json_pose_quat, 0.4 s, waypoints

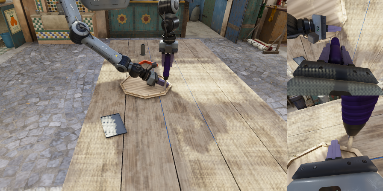R 524 203 37, 38 81 -45, 91 -42 0, 0. L 556 176 190, 0 0 -100, 49 87 0, 34. Base. Camera 1377 -333 595, -77 35 -54, 41 91 1
{"right": {"position": [0.524, 0.203, 0.037], "rotation": [0.284, -0.717, -0.458, -0.443], "gripper": 0.000}, "left": {"position": [0.556, 0.176, 0.190], "rotation": [0.001, -0.255, -0.967, 0.000], "gripper": 0.034}, "base": [0.000, 0.000, 0.000]}

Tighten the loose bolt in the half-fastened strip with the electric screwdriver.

{"right": {"position": [0.522, 0.201, 0.032], "rotation": [0.281, -0.719, -0.459, -0.439]}, "left": {"position": [0.554, 0.176, 0.199], "rotation": [-0.001, -0.255, -0.967, 0.001], "gripper": 0.001}}
